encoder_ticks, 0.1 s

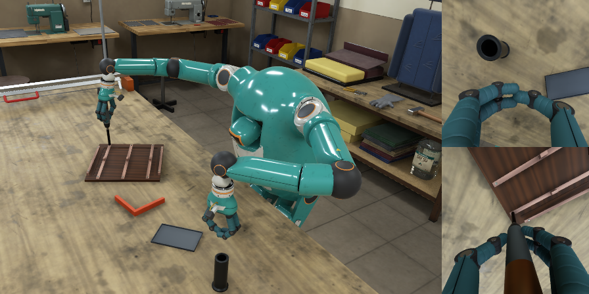R joints 39 84 -11 76 81 -91 -39, 470 -593 149, 10 -3 -99, 80 60 6, 20, tips 0 -19 144, 12 17 146, -12 18 145. L joints 70 79 -52 116 -93 88 -10, 434 295 124, 0 0 -100, 45 -89 0, 0, tips 0 5 129, 12 -3 130, -12 -4 130. Torso joints 442. Base. Camera 951 1044 890, -49 -73 -47, -84 54 5
2492,3007,1917,2911,2971,1017,1610,20,0,-19,144,12,17,146,-12,18,145,2849,2951,1455,3363,991,3048,1929,0,0,5,129,12,-3,130,-12,-4,130,442,0,0,2048

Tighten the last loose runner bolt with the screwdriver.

2489,3005,1917,2912,2968,1023,1611,5,0,10,128,12,-8,135,-12,-4,136,2850,2950,1454,3362,991,3049,1930,0,0,4,128,12,-2,130,-12,-3,130,442,0,0,2048
